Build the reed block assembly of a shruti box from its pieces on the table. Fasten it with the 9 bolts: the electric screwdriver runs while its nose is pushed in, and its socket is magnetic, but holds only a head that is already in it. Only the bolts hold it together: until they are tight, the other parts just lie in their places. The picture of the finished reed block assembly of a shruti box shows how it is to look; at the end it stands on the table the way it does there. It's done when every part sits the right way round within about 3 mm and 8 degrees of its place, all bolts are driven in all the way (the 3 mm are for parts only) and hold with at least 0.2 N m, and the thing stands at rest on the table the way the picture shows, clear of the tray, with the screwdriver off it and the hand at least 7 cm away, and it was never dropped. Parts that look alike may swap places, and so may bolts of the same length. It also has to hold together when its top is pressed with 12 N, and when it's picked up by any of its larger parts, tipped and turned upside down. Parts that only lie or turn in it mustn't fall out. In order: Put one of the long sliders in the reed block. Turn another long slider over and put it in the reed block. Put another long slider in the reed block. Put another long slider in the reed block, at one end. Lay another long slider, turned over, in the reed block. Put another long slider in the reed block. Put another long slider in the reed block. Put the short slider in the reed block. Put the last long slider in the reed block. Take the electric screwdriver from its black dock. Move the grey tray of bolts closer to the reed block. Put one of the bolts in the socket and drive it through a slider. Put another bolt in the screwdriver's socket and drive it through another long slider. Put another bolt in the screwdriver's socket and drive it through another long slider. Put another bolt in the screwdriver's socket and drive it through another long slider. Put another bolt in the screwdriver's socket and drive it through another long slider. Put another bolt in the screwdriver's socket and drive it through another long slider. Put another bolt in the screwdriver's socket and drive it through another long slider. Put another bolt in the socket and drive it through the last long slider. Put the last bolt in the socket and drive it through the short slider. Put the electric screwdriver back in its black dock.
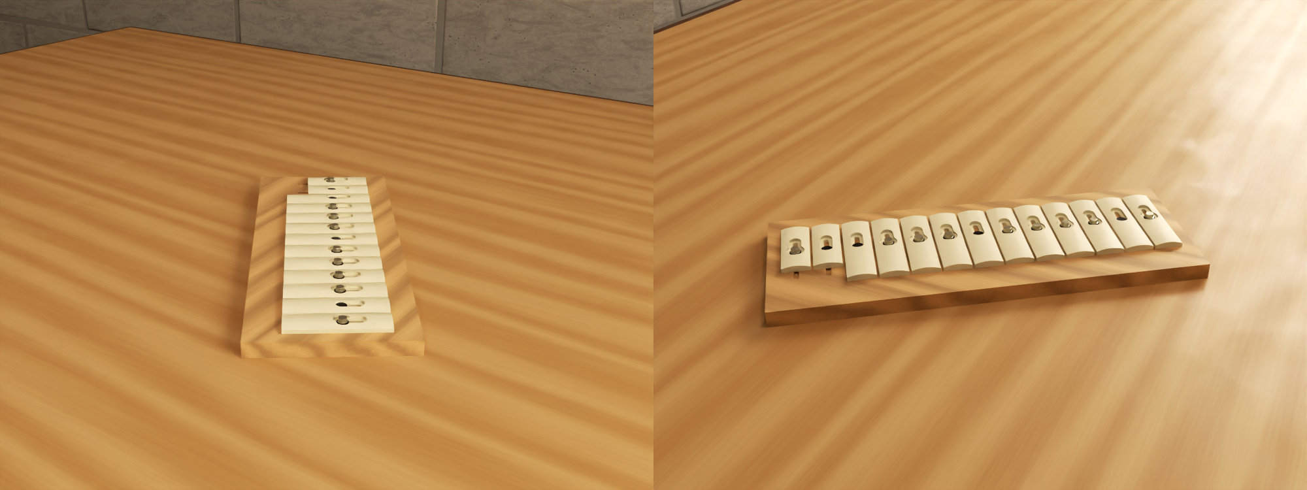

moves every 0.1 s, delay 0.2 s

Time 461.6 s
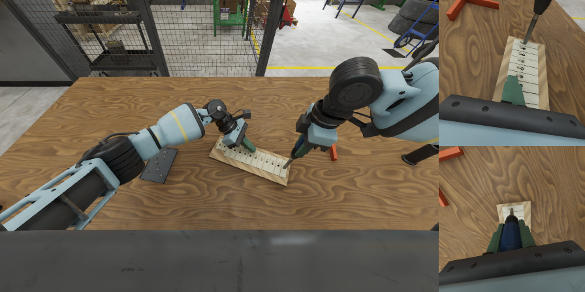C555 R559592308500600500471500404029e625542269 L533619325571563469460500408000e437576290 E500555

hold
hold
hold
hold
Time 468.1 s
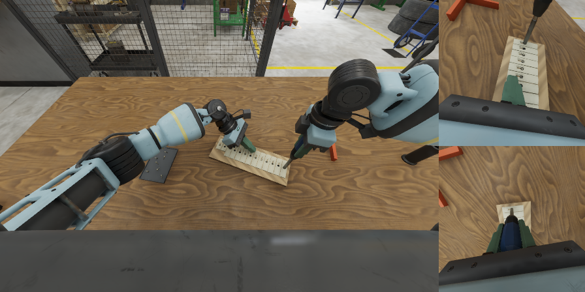C555 R559593308500600500471500404029e625543269 L533619325571563469460500408000e437576290 E500555

hold
hold
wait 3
R500501500
R500490500
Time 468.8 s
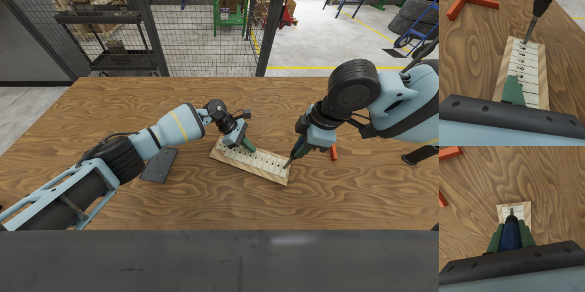C555 R559593308500600500471500404029e625543269 L533619325571563469460500408000e437576290 E500555

R499479500
R497470500
R493466502 L499498500
R486464504 L494487500501498501500
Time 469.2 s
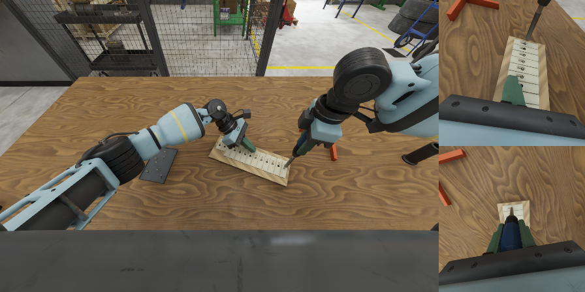C555 R558586308500600500471500404029e625541269 L532618325571563469460500408000e437576289 E500555

R480464505e483480517 L487476500501493503507
R474467506 L475479500502485508500
R471470506 L465488500503478511500
R468471508e472476518 L457489500503473512500
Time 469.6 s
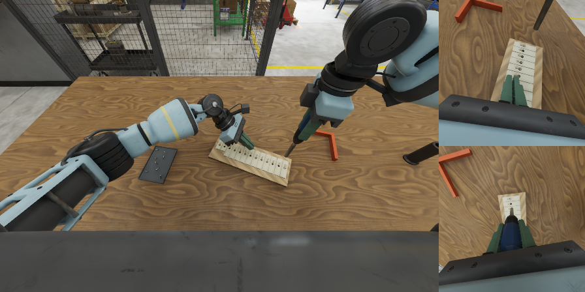C555 R551570309500600500471500404029e620533274 L528611324570566475467500406004e431573290 E500555

R465473509e470471517 L451492499500470513500e450474493
R461475509 L447491498498469514504
R459480508e463483517 L441497495496468516500
R457480510e461478514 L440493497496467516503
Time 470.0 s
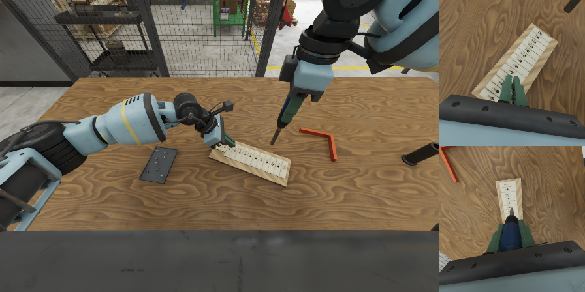C555 R534557313500600499471499404029e604522285 L505608324557582508515499401006e403562288 E500555

R458488510 L441500495493467515500
R463492510 L443504496491467514500
R471496509 L444509496489467513500
R481497506 L445510495488467512500
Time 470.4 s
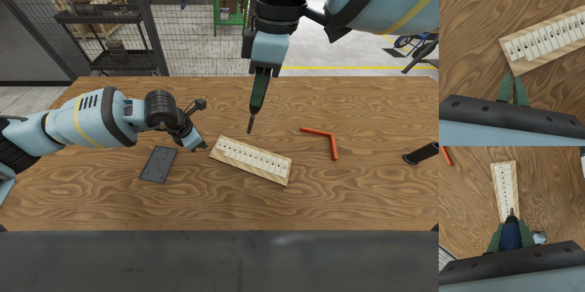C555 R518552317500600500471500404029e590516290 L482607323533592522556500417008e393555284 E500555

L445509492486467510500
R499499500 L448509491485468508504e484495489
L452509490485469507500
L463511492488477505500
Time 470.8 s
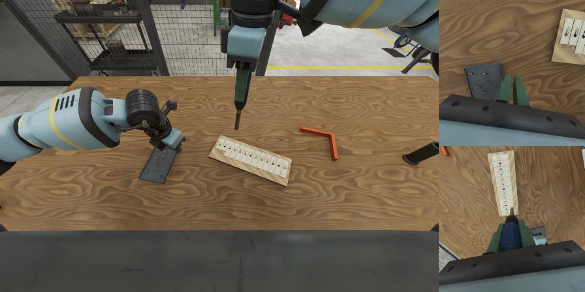C555 R511551319500600500471500404029e581515292 L458610320508599514589499454009e385553279 E500555

L479516496494488502500
L491515499498495501500
L498507500
hold
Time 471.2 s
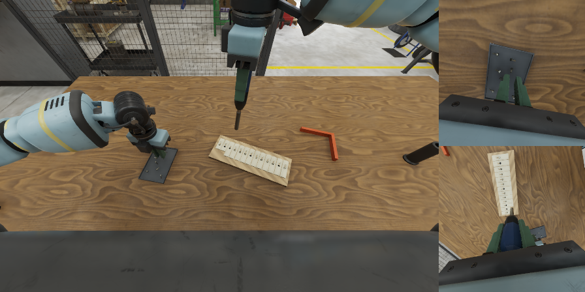C555 R511550319500600500471500404029e581515292 L444617317500600501598500482012e380554274 E500555

hold
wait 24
L500502500500500500497
L499509500499500499506
L499514499
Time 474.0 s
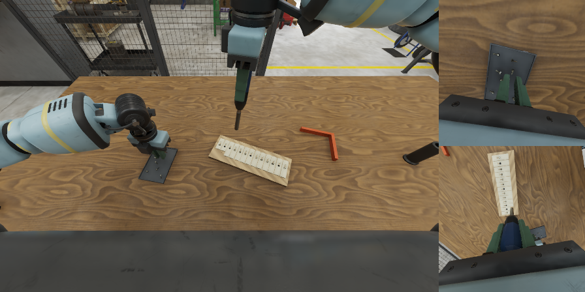C555 R511550319500600500471500404029e581515292 L444617317500600501598500482012e380554275 E500555

L499513498
L500509499
L500505499
hold
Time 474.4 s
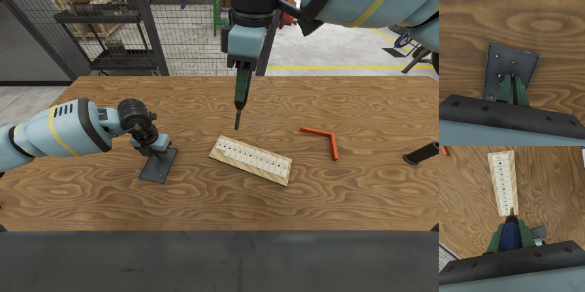C555 R511550319500600500471500404029e581515292 L444622317501600500598499482008e380557274 E500555

hold
L500500500500500500503
L500500500500500500503
L500500500500500500503
L500500500500500500496
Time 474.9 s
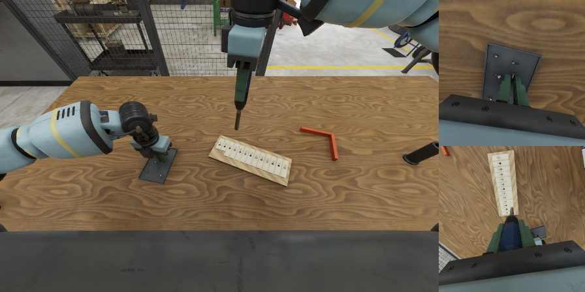C555 R511550319500600500471500404029e581515292 L444623317501600500598499482009e380557274 E500555

hold
hold
hold
hold
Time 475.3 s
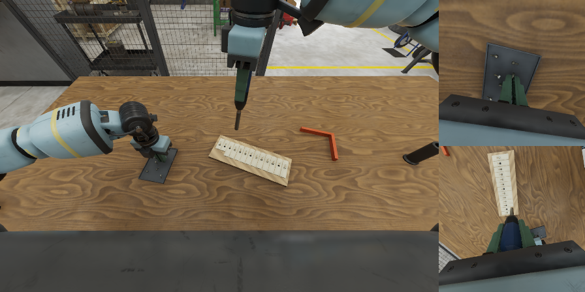C555 R511550319500600500471500404029e581515292 L444623317501600500598499482004e380557274 E500555

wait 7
L500500502
L500499503
L500499503
hold
hold
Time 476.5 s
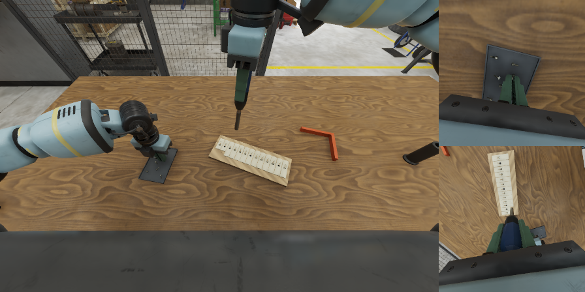C555 R511550319500600500471500404029e581515292 L444623318501600500598499482004e380557274 E500555

L500500500500500500497
L500501500
hold
L500501500
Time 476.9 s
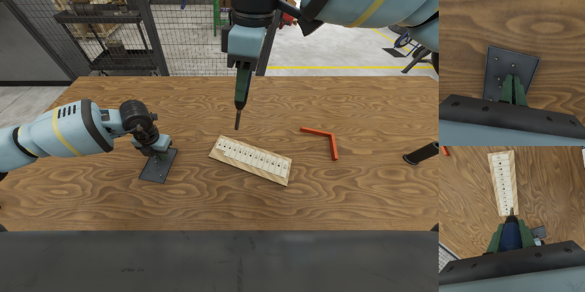C555 R511550319500600500471500404029e581515292 L444623318501600500598499482002e380557274 E500555

hold
hold
L500501500500500500509
hold
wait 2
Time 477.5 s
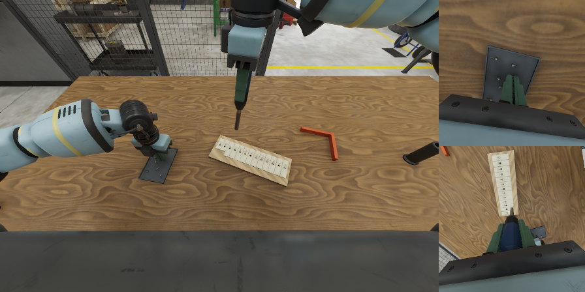C555 R511550319500600500471500404029e581515292 L444623318501600500598499482002e380557274 E500555

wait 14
L500500500
L502490500
L504479500501502500500
L513475504509510498500
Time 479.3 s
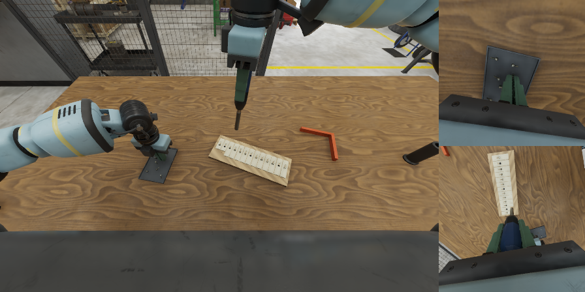C555 R511550319500600500471500404029e581515292 L444622318501600500598499482002e380556275 E500555

L522479507518519495500
L528483507521524492500e493495494
L532484506521526490500
L534484504520526487500
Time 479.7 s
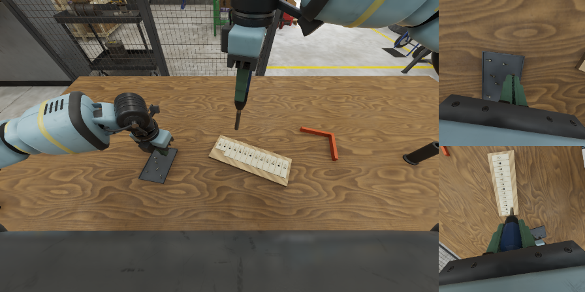C555 R511550319500600500471500404029e581515292 L450613320506599514594499467002e379554274 E500555

L536485503519526485500
L536486503518525483500
L536487503516525482500e494507491
L536488501513525481500
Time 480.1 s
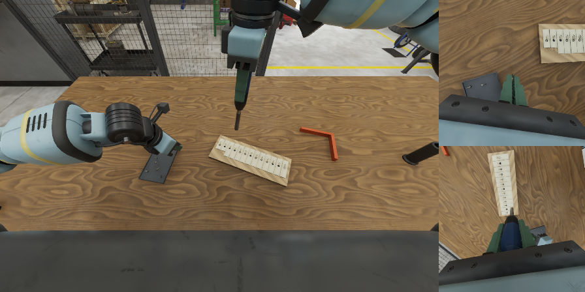C555 R511551319500600500471500404029e581515292 L465607322533587535574499433002e376555271 E500555

L535489500511524480500
L530491500509521482500
L525493499506517484500
L523494498504516485500
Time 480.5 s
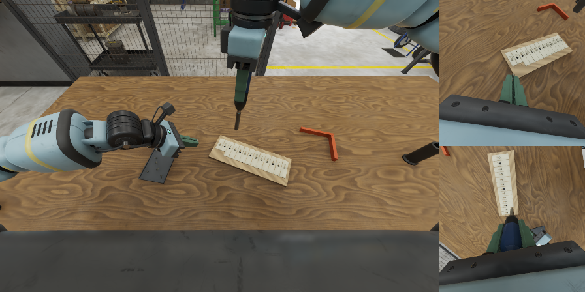C555 R511551319500600500471500404029e581515292 L481601322568565532543499410002e375559268 E500555

L524495498504516485500e514535500
Re501498499 L524495498503517484500e522549497
L525496497502518483500
L528494498501520481500
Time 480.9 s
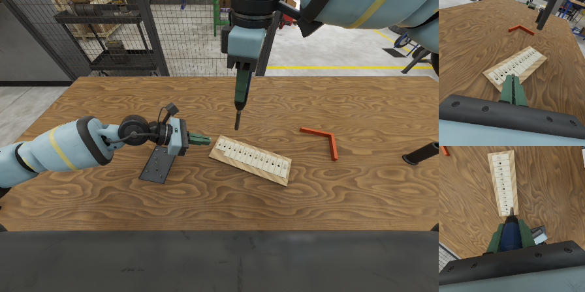C555 R511551319500600500471500404029e581515292 L491598321588545517519499402002e379567269 E500555

R501505501 L530494496500521480500
R502514501 L529494495499517483500
R502520501 L526497495499511489500
R500519500 L522499496
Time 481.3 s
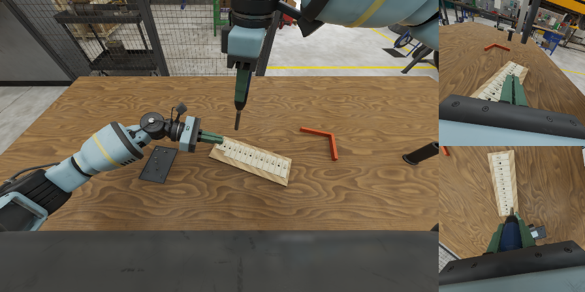C555 R511551319500600500471500404029e581514292 L503596320598518489489499401002e396585271 E500555

R499514499 L516500497
R499506500 L507500499
R500501500
L500500500
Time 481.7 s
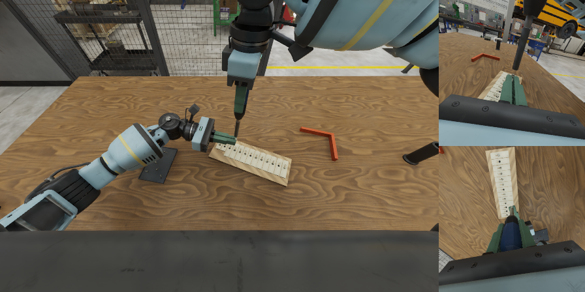C555 R512559319500600500471500404029e583519293 L513595318597509479479500402002e406590274 E500555

hold
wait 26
R503501499
R505504498
R505504499
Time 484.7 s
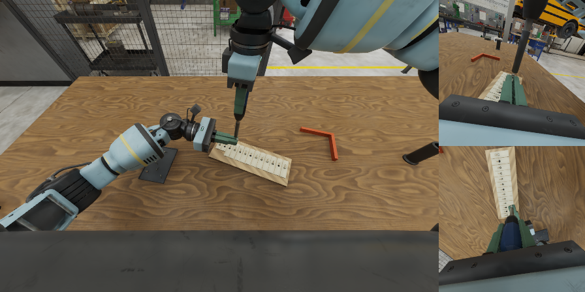C555 R512560319500600500471500404029e583519293 L513595318597509479479500402002e406590274 E500555

R503503500
R501502500 L500499500
R500503499
R500504499
